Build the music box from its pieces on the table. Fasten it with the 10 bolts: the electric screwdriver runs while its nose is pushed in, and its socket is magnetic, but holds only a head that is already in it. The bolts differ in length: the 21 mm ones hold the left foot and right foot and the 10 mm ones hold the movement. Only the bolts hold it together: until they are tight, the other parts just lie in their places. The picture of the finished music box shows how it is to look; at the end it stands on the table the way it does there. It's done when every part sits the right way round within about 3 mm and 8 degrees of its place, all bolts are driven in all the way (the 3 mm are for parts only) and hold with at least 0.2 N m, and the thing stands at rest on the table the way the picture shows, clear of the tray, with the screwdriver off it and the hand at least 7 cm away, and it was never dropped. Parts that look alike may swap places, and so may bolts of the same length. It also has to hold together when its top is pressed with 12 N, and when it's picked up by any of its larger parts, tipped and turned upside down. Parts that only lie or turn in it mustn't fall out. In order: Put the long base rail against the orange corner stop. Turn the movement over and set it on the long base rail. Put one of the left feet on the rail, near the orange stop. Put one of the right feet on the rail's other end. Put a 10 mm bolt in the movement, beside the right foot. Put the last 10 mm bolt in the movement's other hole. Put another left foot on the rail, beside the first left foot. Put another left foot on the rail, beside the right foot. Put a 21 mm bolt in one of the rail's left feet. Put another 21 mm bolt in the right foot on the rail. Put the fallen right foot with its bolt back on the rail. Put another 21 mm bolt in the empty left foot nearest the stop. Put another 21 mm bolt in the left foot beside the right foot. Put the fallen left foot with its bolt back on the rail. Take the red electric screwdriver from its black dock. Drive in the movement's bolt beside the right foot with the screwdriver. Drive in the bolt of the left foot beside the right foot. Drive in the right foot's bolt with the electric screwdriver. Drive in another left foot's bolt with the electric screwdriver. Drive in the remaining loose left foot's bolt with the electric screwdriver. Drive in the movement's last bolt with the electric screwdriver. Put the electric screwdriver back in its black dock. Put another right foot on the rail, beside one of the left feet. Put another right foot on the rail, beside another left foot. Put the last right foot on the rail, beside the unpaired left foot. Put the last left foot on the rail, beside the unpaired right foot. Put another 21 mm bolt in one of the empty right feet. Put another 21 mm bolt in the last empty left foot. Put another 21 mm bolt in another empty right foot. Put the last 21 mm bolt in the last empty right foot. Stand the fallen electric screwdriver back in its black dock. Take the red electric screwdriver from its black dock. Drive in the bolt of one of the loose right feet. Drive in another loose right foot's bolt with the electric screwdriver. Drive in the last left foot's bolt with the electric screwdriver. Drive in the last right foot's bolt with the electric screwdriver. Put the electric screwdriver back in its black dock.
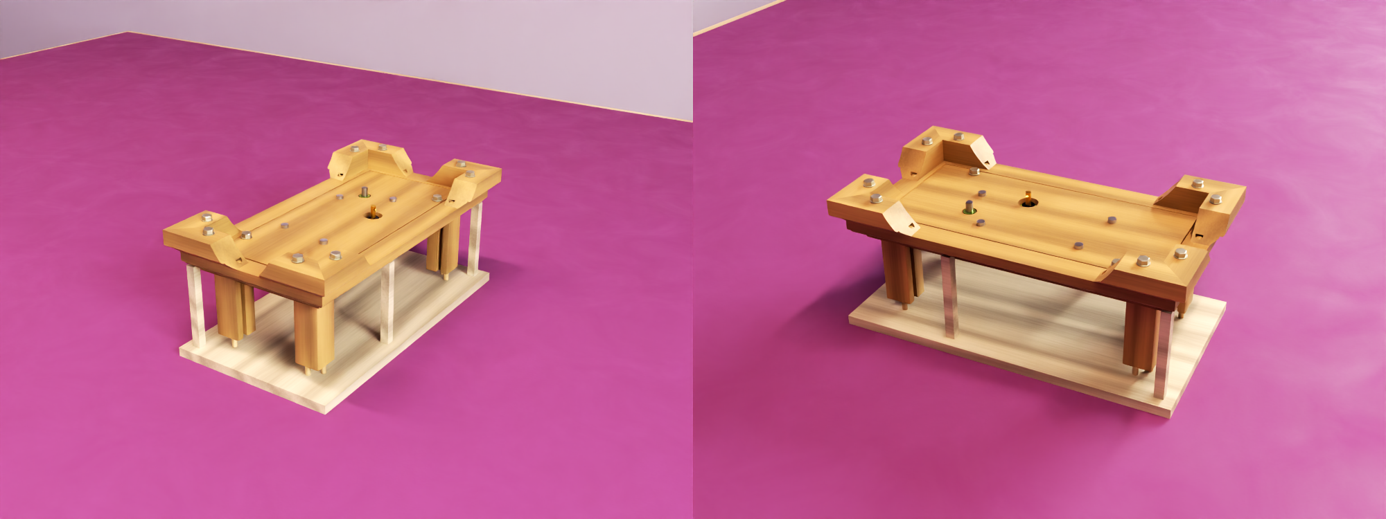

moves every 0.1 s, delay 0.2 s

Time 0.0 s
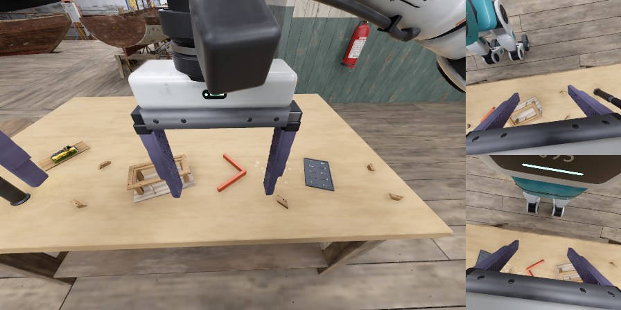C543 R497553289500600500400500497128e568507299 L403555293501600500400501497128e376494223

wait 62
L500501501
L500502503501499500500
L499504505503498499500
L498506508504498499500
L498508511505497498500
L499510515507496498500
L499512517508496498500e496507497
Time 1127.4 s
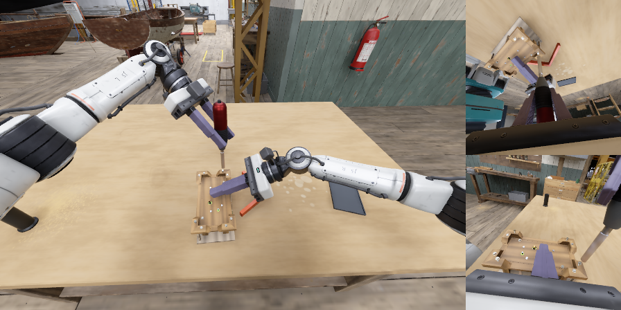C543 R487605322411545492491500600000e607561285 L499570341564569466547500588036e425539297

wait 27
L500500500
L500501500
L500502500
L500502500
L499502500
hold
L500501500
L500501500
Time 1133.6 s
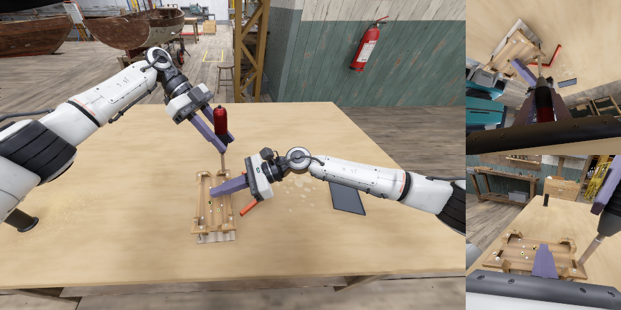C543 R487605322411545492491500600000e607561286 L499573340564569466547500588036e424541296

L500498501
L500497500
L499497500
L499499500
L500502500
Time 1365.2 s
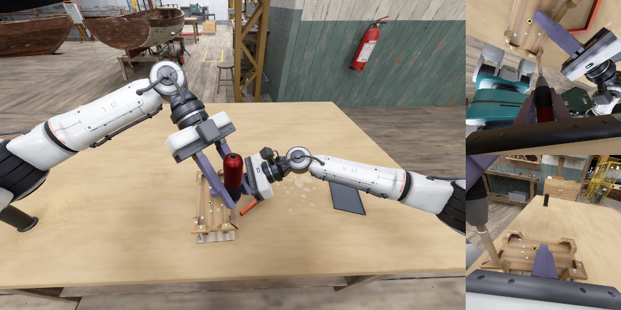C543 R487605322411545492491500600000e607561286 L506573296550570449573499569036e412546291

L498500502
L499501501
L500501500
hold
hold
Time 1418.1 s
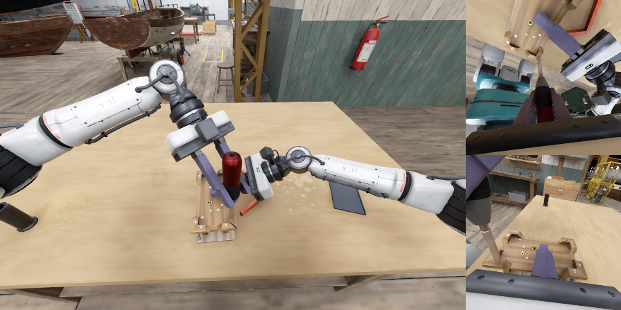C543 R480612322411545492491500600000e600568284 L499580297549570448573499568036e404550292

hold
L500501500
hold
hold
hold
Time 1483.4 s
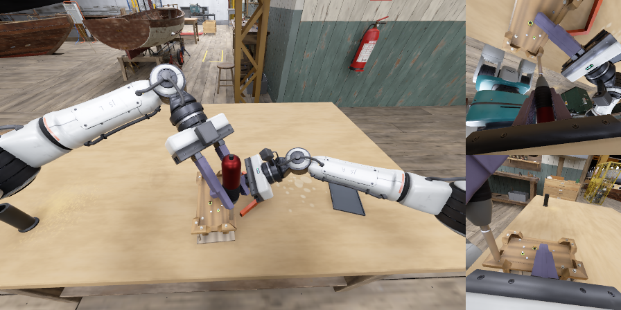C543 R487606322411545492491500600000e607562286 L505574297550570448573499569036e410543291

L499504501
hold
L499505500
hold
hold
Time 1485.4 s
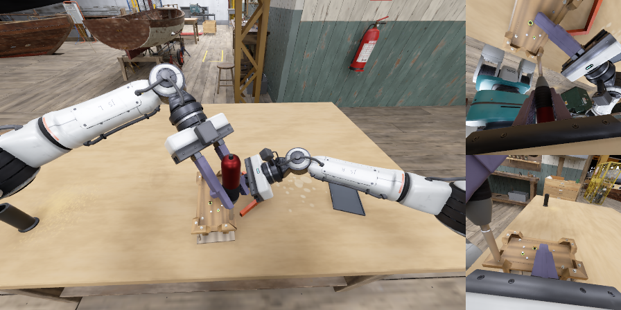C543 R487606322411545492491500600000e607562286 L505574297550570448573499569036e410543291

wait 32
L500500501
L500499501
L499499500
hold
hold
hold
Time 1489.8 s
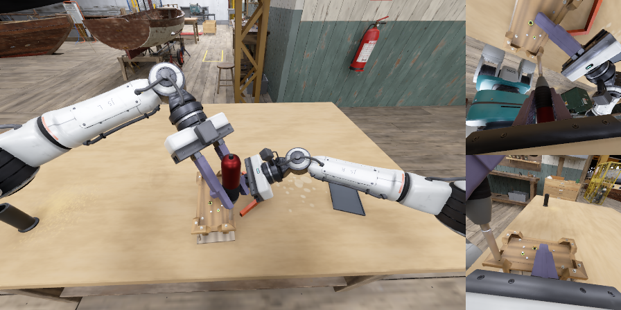C543 R487606322411545492491500600000e607562285 L505574297550570448573499569036e410543291

hold
hold
hold
hold
hold
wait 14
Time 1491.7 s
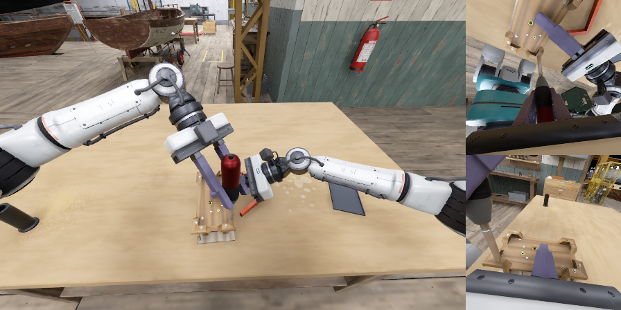C543 R487606322411545492491500600000e607562286 L505574297550570448573499569036e410543291

hold
hold
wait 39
L499500501
L499499501
L500499500
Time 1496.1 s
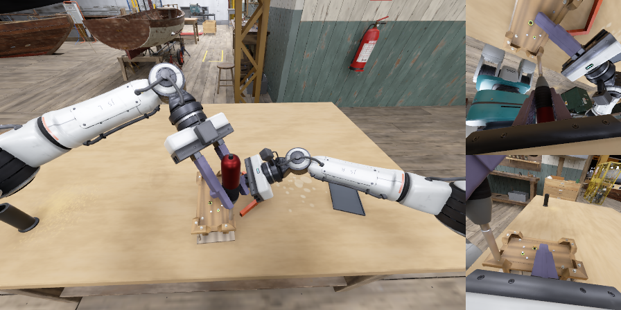C543 R487606322411545492491500600000e607562286 L505574297550570448573499569036e410543291

L501498500
L501498500
L501498499
hold
L500500500
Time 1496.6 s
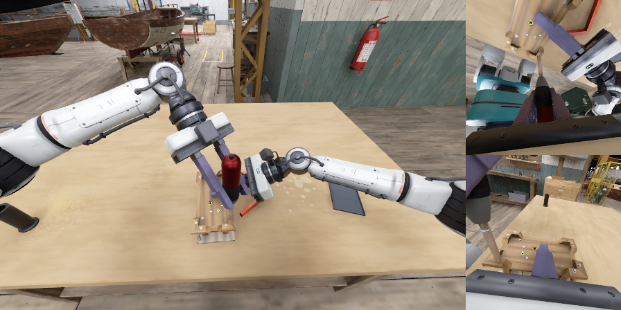C543 R487606322411545492491500600000e607562285 L505574297549570449573499569036e410543291

hold
L499501501
hold
L500501501
hold
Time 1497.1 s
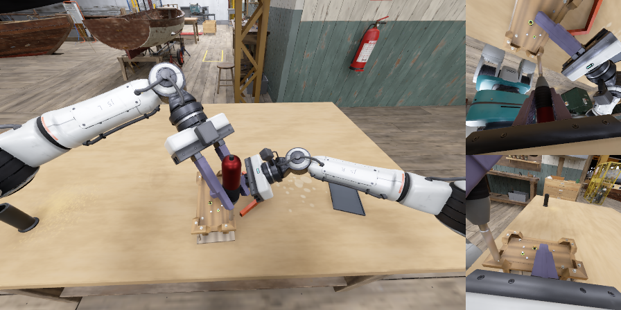C543 R487606322411545492491500600000e607562285 L505574297550570449573499569036e410543291

hold
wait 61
L500502501
L499503501
L499504501
L500504501
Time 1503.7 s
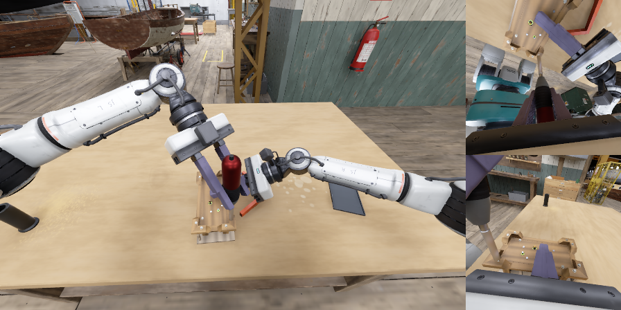C543 R487606322411545492491500600000e607562285 L505574297550570448573499569036e410543291

hold
L500504501
hold
hold
hold
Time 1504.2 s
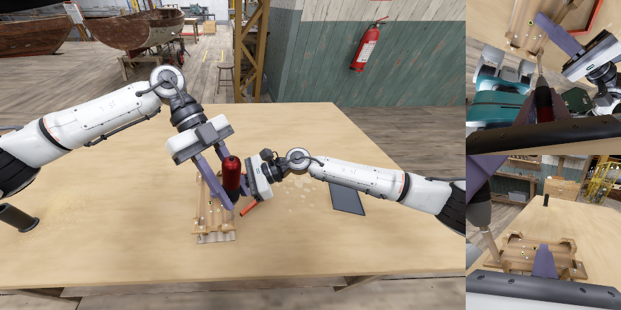C543 R487606322411545492491500600000e607562286 L505575297550570448573499569036e410544291

L500504501
hold
hold
hold
hold
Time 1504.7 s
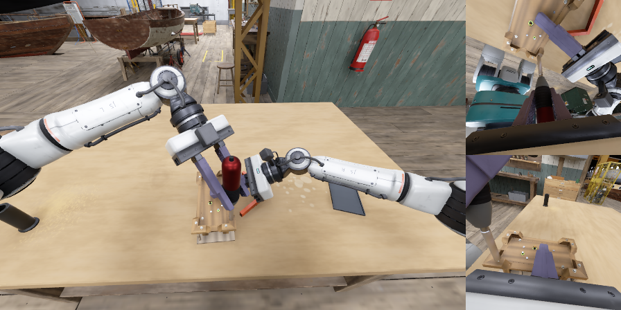C543 R487606322411545492491500600000e607562286 L505575297550570448573499569036e410544291

hold
hold
hold
hold
L499504500
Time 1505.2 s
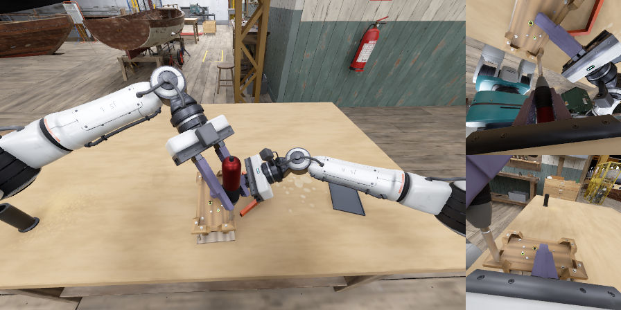C543 R487606322411545492491500600000e607562286 L505575297550570448573499569036e410544291

hold
hold
L500504501
hold
L500504501
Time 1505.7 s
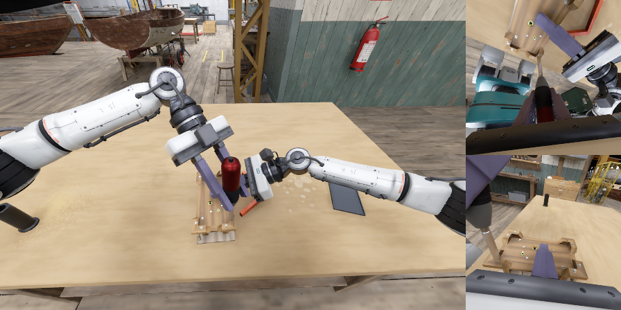C543 R487606322411545492491500600000e607562286 L505575297550570449573499569036e410544291

hold
L500505501
hold
hold
hold
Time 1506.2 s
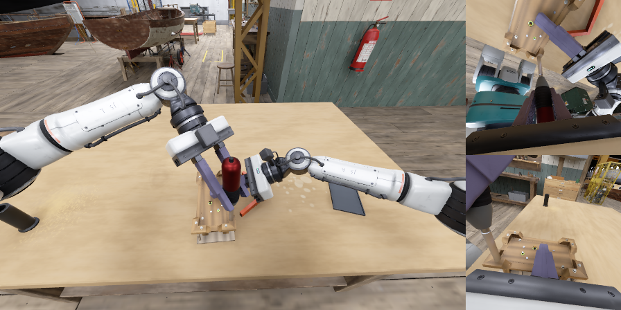C543 R487606322411545492491500600000e607562286 L505576297550570448573499569036e410544291

hold
hold
hold
hold
hold
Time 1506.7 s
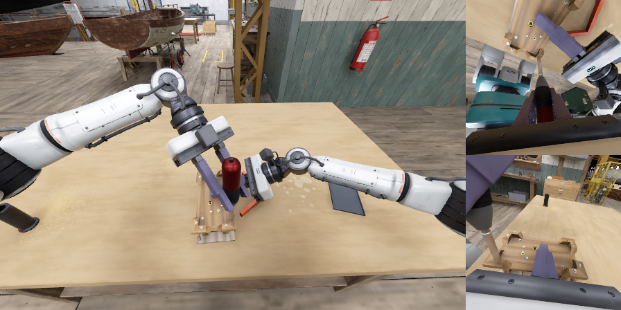C543 R487606322411545492491500600000e607562286 L505576297550570448573499569036e410544291

hold
hold
hold
hold
L500504500
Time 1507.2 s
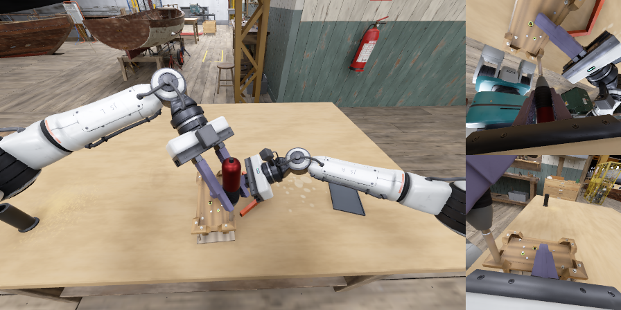C543 R487606322411545492491500600000e607562286 L505576297550570448573499569036e410544291

hold
hold
hold
hold
hold
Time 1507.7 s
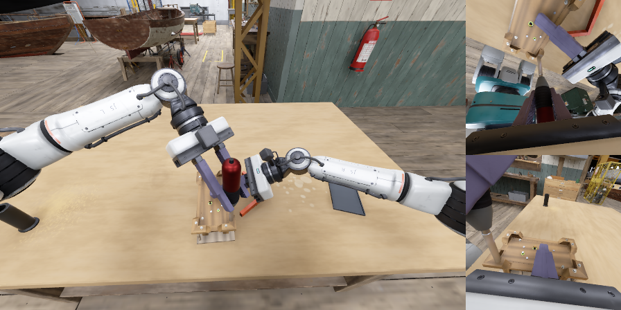C543 R487606322411545492491500600000e607562286 L505576297550570449573499569036e410544291

L500504501
hold
hold
L500504500
hold
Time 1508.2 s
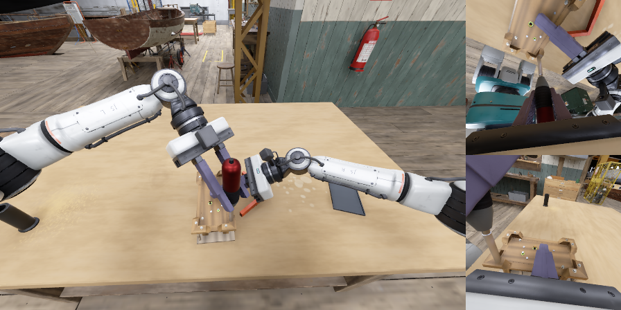C543 R487606322411545492491500600000e607562286 L505576297550570448573499569036e410544291

L500505501
hold
hold
L500505500
hold
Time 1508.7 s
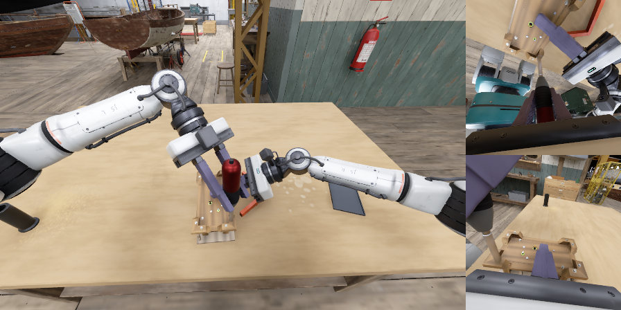C543 R487606322411545492491500600000e607562286 L505577297550570448573499569036e410544291

hold
hold
hold
hold
hold
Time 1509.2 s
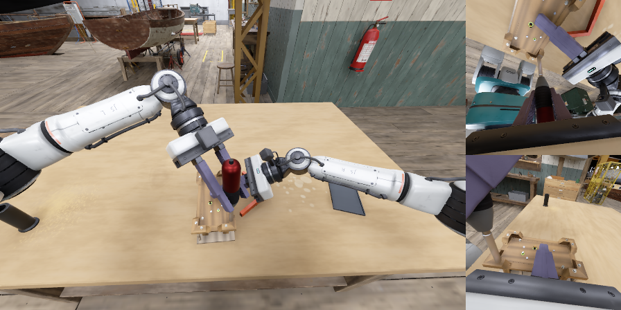C543 R487606322411545492491500600000e607562286 L505577297550570449573499569036e410544291

hold
hold
hold
hold
L500504500
hold
hold
L500505501
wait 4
Le499498500
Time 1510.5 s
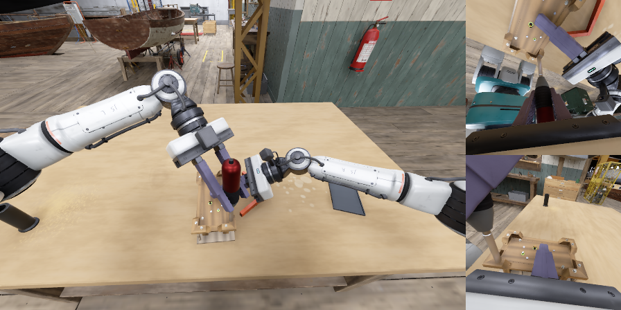C543 R487606322411545492491500600000e607562286 L505577297550570448573499569036e410544291

hold
hold
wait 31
L500504500
L500503500
L500501500
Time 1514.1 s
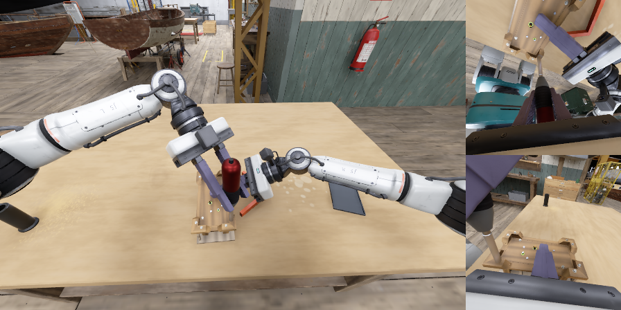C543 R487606322411545492491500600000e607562286 L505576297550570449573499569036e410543291

L500498500
L500496500
L500494500
L500490501
L500484501
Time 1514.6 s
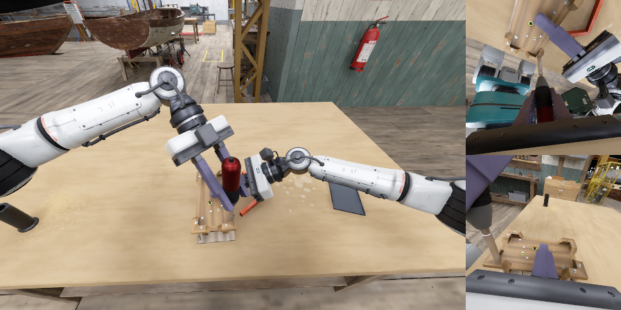C543 R487606322411545491491500600000e607562286 L505575297550570449573499569036e410543291

L500484501
L499482501
L496481501500499500500
R501504499 L489483501500496500500
R502500499 L478487502499493500500
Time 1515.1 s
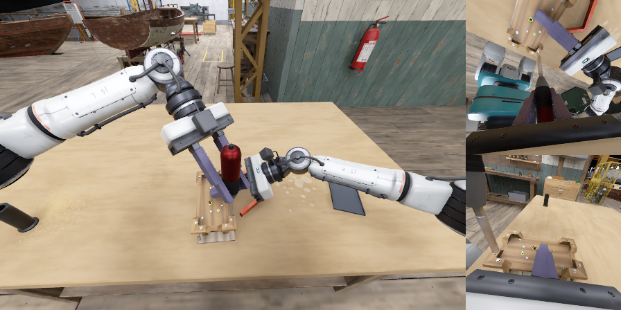C543 R487606322411545492491500600000e607561285 L505566297550570449572499569036e410538291

R505492500 L466492504499489499500
R509481501 L458496504500485499500
R515470501 L453498503500484500500
R522465502500500500540 L452499504500484500500
R530466503 L452499504499484500500
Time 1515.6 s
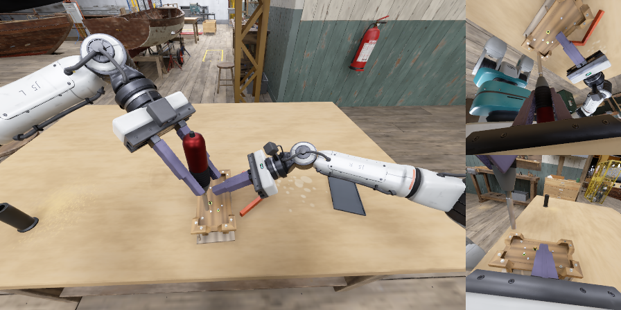C543 R491598322412547492491500600000e610557284 L486562298561570462554498584036e390537277

R535468503 L452499504499484501500
R538468503 L451499505500484501500
R537470503 L451499505500484500500
R535473503 L450499505500483500500
R530478502 L450499506499483501500
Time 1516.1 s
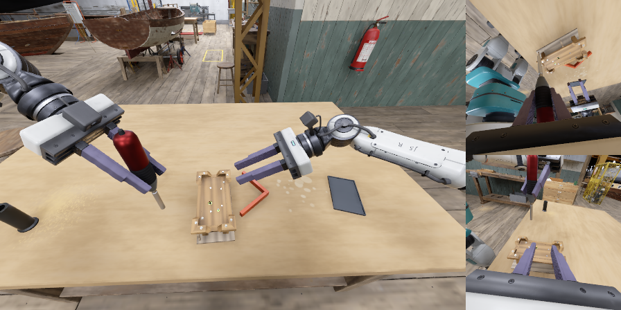C543 R510580324412547492491500600040e622548276 L459562301570570483525499597036e372537252

R521484501 L451499505499484501500
R513490501 L451500505500484500500
L450500505500483500500
L449499505500483500500
L449499505500483501500
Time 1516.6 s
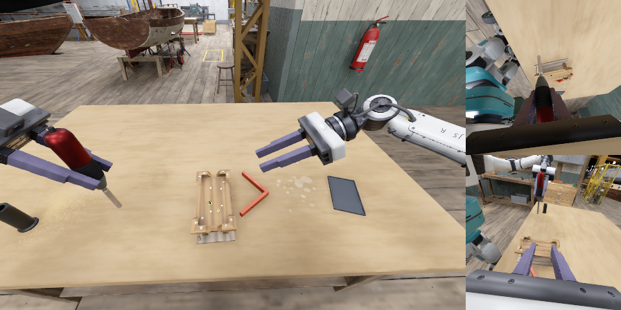C543 R520572325412547492491500600040e626545272 L432562303572570506493499600036e366534228

L449498505500484501500
L449498505500484500500
L449499505500483500500e501500479
Re501497500 L449500505500483500500
L449499505500483500500
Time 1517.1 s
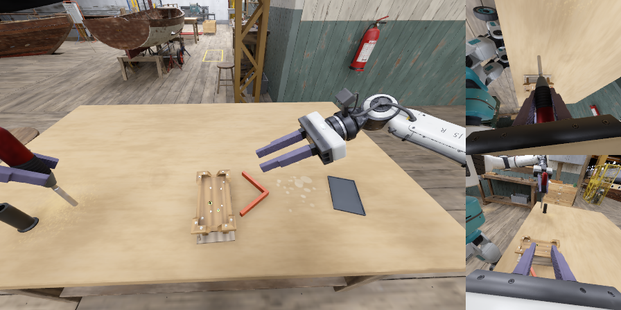C543 R520573325412547491491501600040e626546272 L404562306566570528462499592036e366532214

L449499505500483501500
L449499505500483501500
L448499504500483501500
L447499504500483500500e500502496
L448499504500483500500
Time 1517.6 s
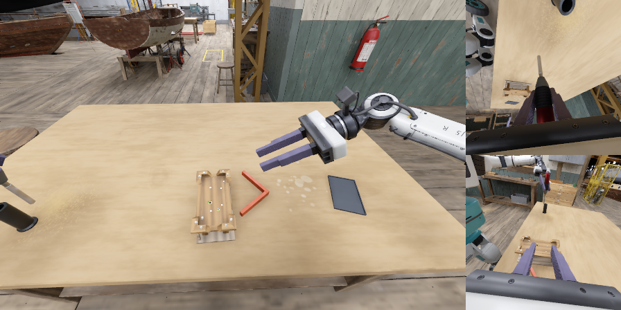C544 R514579324412547492491501600040e619551271 L368568308554570547435499576036e359537208

L450499505500483500500
L454502504500484501500
R501500500 L461504504500487501500
L473507502500492501500
L485509502500495500500
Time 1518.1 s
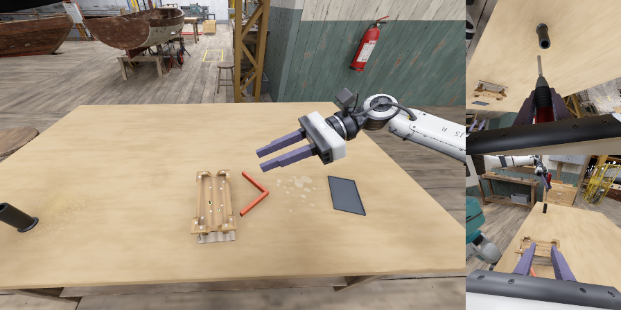C543 R520572325412547491491501600040e626544272 L349563310538570561415500553036e367531209

L495508501
L499506499
hold
hold
hold
